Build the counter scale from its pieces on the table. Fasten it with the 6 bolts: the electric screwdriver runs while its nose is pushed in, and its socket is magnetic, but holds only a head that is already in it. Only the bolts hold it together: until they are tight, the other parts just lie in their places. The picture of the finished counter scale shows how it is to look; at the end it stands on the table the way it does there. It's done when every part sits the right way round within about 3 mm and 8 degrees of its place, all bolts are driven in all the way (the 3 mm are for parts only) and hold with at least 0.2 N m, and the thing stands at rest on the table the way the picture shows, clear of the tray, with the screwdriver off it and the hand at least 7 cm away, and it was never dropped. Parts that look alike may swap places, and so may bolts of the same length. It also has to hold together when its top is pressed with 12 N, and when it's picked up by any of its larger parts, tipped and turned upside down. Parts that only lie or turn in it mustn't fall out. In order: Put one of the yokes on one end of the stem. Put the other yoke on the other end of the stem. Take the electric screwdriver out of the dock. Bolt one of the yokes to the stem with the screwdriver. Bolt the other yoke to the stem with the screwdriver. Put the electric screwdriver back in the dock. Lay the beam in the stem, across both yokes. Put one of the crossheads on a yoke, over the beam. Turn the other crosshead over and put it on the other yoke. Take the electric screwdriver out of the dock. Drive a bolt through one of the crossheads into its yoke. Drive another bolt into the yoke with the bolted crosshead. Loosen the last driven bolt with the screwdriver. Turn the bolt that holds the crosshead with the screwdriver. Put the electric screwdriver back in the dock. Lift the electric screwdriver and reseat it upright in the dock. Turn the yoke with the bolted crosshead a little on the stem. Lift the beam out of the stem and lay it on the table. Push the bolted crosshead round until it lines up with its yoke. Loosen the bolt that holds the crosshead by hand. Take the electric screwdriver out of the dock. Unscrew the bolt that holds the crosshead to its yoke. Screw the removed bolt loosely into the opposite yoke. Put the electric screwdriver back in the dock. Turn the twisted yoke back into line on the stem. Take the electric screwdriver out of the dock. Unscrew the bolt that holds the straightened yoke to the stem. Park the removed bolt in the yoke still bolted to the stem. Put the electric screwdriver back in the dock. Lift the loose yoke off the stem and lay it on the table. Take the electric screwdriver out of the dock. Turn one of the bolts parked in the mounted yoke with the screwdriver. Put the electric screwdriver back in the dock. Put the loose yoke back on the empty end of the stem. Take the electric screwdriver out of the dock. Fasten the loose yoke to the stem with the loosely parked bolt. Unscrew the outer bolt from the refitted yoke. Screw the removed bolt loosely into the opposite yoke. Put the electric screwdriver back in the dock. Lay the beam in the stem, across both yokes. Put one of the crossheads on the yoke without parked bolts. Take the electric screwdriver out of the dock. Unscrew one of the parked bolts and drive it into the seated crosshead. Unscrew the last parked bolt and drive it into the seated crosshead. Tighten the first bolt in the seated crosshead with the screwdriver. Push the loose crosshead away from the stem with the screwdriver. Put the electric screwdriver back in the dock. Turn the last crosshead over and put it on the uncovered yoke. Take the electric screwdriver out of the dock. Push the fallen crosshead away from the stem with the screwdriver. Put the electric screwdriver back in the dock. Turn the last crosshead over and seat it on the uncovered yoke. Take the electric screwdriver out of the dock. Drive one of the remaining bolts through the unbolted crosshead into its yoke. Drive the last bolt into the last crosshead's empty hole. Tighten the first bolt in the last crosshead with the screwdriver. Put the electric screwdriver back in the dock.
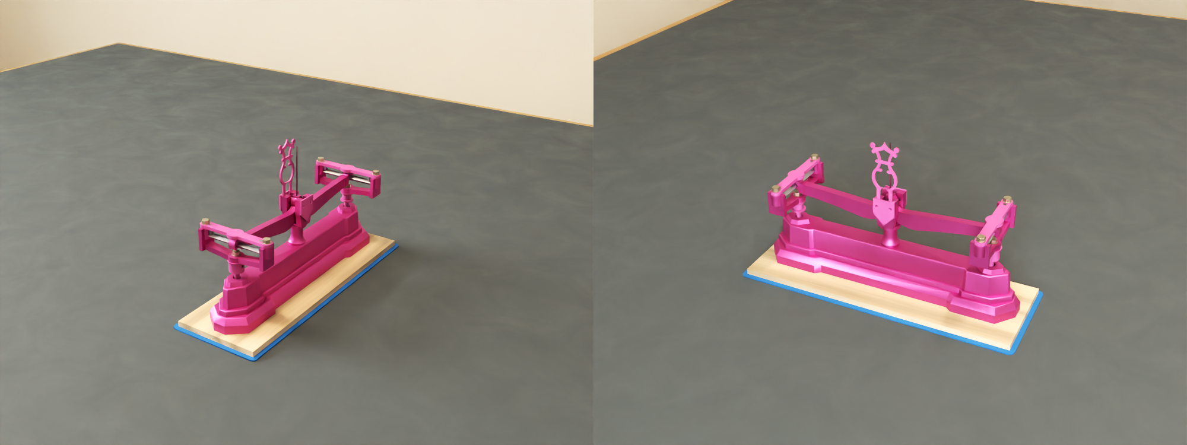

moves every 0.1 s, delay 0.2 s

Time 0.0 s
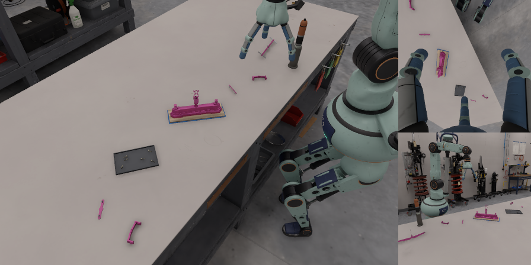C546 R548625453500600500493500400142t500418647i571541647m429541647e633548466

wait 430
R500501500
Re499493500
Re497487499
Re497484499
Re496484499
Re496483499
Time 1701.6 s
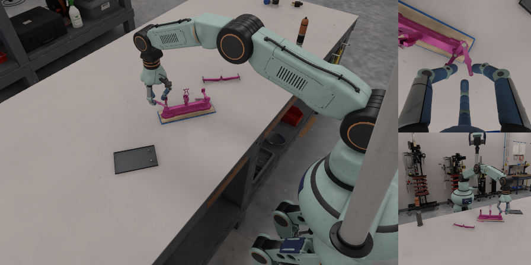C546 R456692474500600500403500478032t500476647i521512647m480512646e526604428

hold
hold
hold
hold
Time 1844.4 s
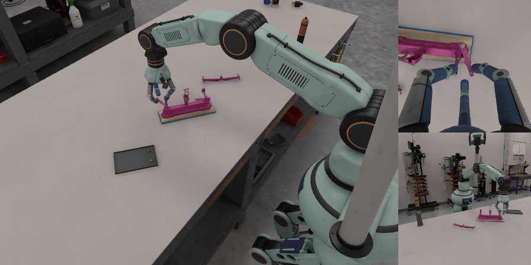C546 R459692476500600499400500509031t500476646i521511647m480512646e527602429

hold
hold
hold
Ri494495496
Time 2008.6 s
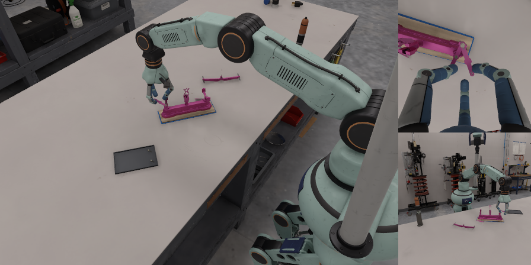C546 R457692475500600500400500494032t500476646i521512647m480512646e526604429

hold
hold
hold
hold
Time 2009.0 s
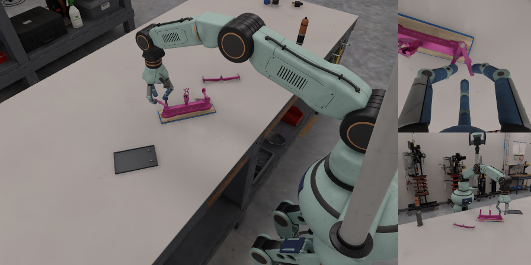C546 R457692475500600500400500494031t500476646i521512647m480512646e526604429

hold
hold
hold
Ri490494496
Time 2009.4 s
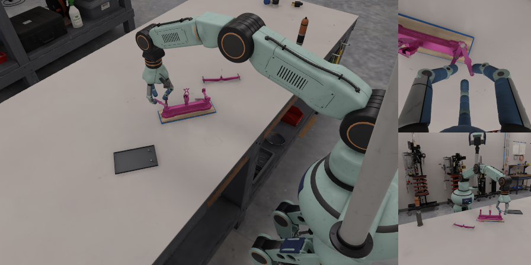C546 R457692475500600500400500494031t500476646i521512647m480512646e526604429

hold
hold
hold
hold
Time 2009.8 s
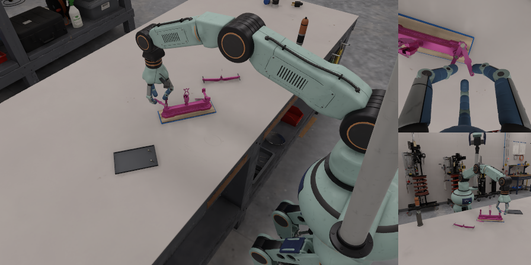C546 R457692475500600500400500494031t500476646i521512646m480512646e526604429

Ri490493496
hold
hold
hold
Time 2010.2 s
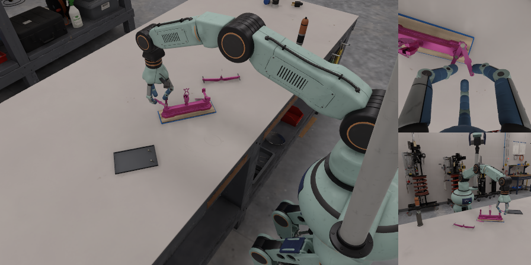C546 R457692475500600500400500494031t500476646i521512646m480512646e526604429

hold
hold
hold
Ri491493496
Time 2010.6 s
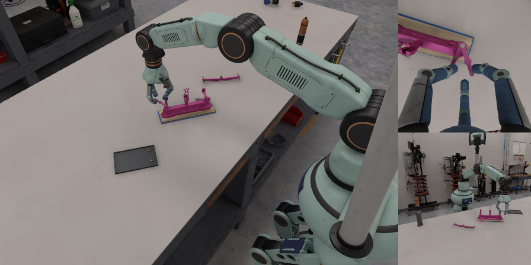C546 R457692475500600500400500494031t500476646i520512647m480512646e526604429

R502500502500501500500
hold
R502499503500501499500
hold
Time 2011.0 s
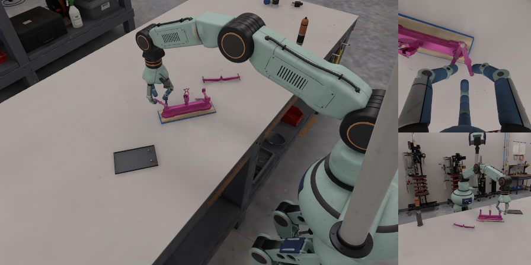C546 R457692475499600500400499494031t500476646i520512647m480512646e526604429

R502500502500501500500i491493496
hold
hold
hold
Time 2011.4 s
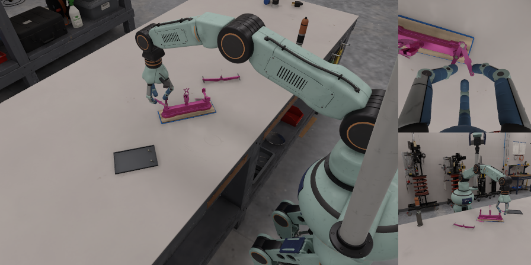C546 R457692475500600499400500496031t500476646i521512647m480512646e526604429

hold
Ri491492496
hold
hold
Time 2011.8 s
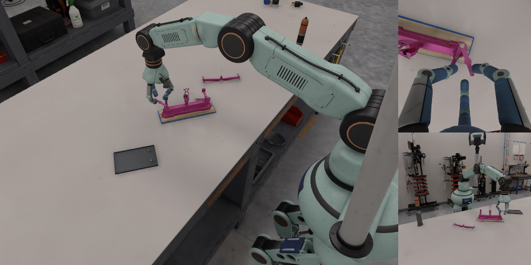C546 R457692475500600499400500496031t500476646i521512647m480512646e526604429

hold
hold
hold
hold
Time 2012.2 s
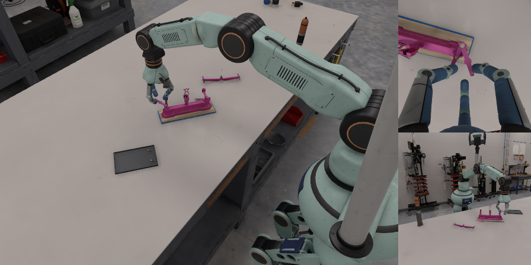C546 R457692475500600499400500496031t500476646i521512647m480512646e526604429

hold
hold
hold
hold
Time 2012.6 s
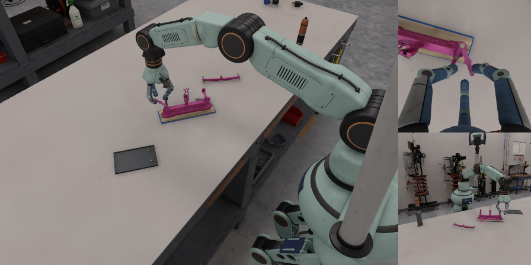C546 R457692475500600499400500496031t500476646i521512647m480512646e526604429

hold
hold
hold
hold
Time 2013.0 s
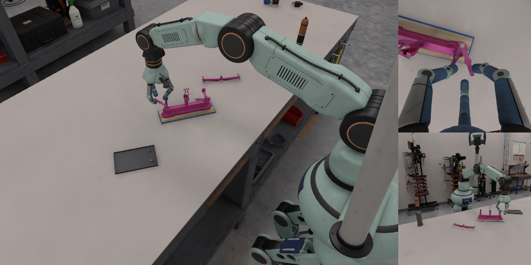C546 R457692475500600499400500496031t500476646i521512647m480512646e526604429

hold
hold
hold
hold
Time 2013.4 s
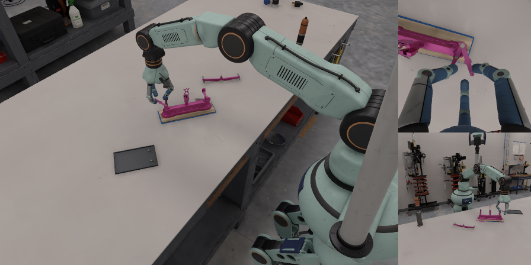C546 R457692475500600499400500496031t500476646i521512647m480512646e526604429

Ri491493495
hold
hold
hold
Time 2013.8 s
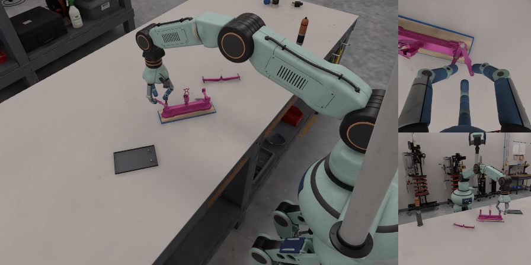C546 R457692475500600499400500496031t500476646i521512647m480512646e526604429

hold
hold
Ri492493496
hold
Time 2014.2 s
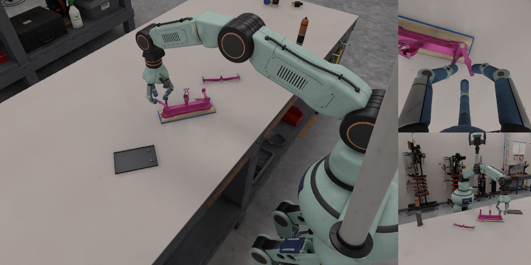C546 R457692475500600499400500496031t500476646i521512646m480512646e526604429

hold
hold
R502499502500501500500
hold
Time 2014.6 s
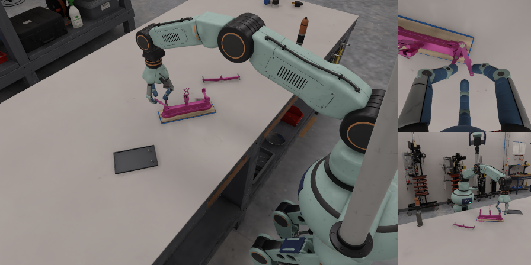C546 R457692475500600499400500496031t500476646i521512646m480512646e526604429

R502500503500501500500
hold
R503499502500501500500
hold
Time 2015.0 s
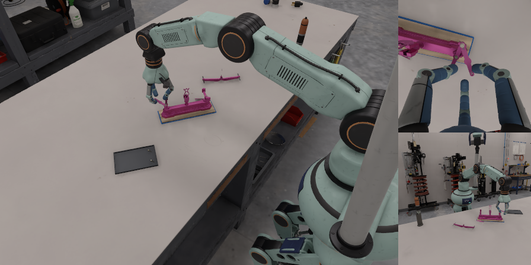C546 R457692476500600499400500497032t500476646i521512646m480512646e527604429

hold
Ri491492496
hold
hold
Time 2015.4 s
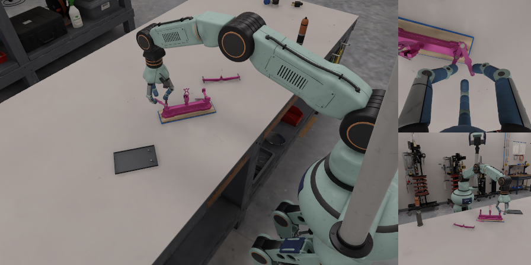C546 R457692476499600499400499498032t500476646i521512646m480512646e527603429

hold
Ri490492496
hold
hold
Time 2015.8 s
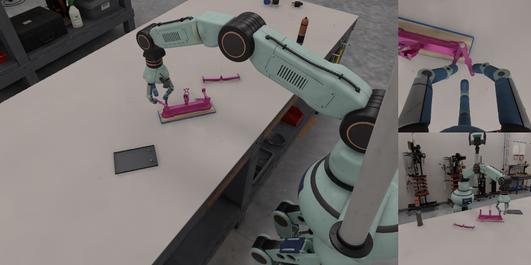C546 R457692476499600499400499498032t500476646i521513647m480512646e527603429

hold
Ri490491496
hold
hold
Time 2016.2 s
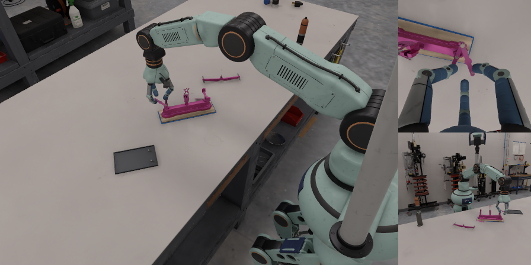C546 R457692476499600499400499498032t500476646i521512647m480512646e527603429

hold
hold
Ri490491495
hold
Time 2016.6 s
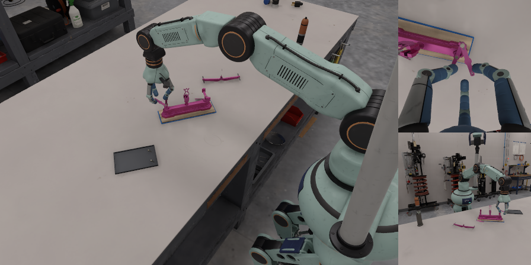C546 R457692476499600499400499498032t500476646i521512647m480512646e527603429

hold
hold
hold
hold
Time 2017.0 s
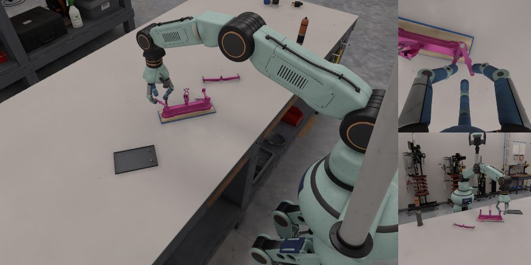C546 R457692476499600499400499498032t500476646i521512647m480512646e527603429

hold
Ri490491494
hold
hold
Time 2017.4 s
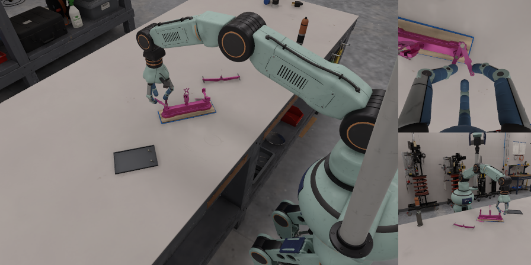C546 R457692476499600499400499498032t500476646i521512647m480512646e527603429

hold
hold
hold
hold
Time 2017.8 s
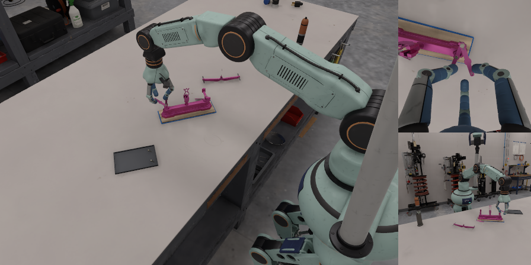C546 R457692476499600499400499498031t500476646i521512646m480512646e527603429

hold
hold
hold
hold
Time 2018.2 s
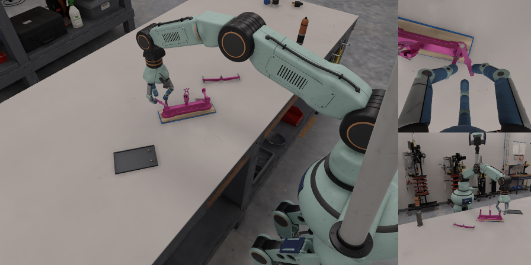C546 R457692476499600499400499498031t500476646i521512646m480512646e527603429

R502500503i491492495
R503500503500501499500
hold
R503500502500501500500
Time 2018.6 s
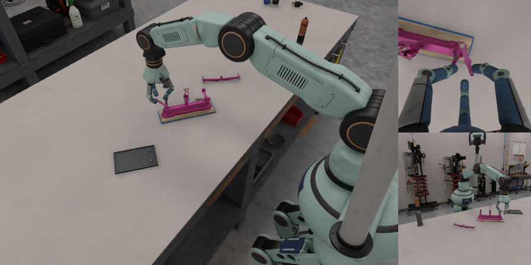C546 R457692476500600499400500498032t500476646i521512646m480512646e527604429

hold
R502499502501501500500
hold
Ri490491495
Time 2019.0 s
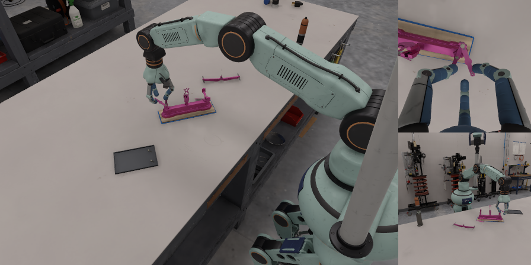C546 R458692476500600500400500500032t500476646i521513646m480512646e527603429

R502500503
hold
hold
Ri489491495
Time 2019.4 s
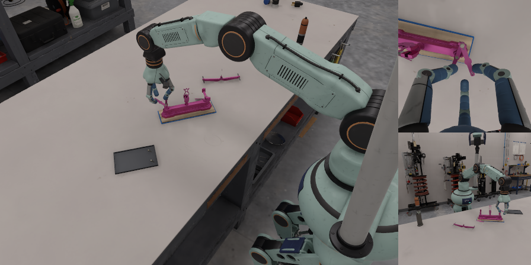C546 R458692476500600500400500500032t500476646i521512646m480512646e527603429

Ri489491496
hold
hold
hold
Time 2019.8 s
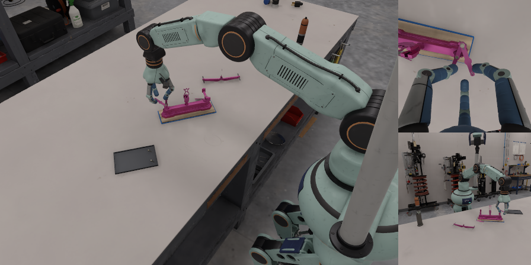C546 R458692476500600500400500500032t500476646i521512647m480512646e527603429

hold
hold
hold
Ri488491494
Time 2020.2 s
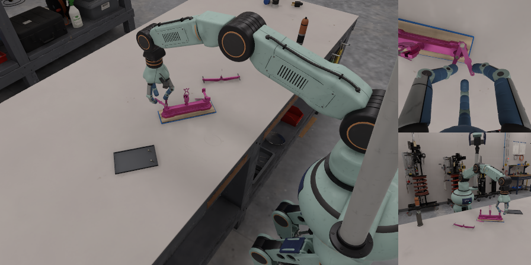C546 R458692476500600500400500500032t500476646i521512647m480512646e527603429

hold
hold
hold
hold
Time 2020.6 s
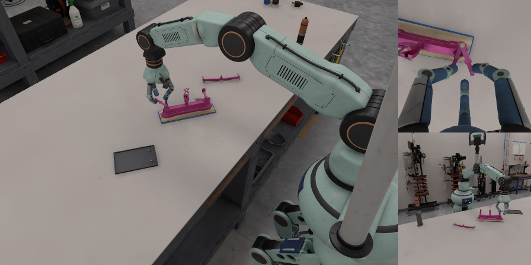C546 R458692476500600500400500500032t500476646i521512647m480512646e527603429

hold
hold
hold
hold
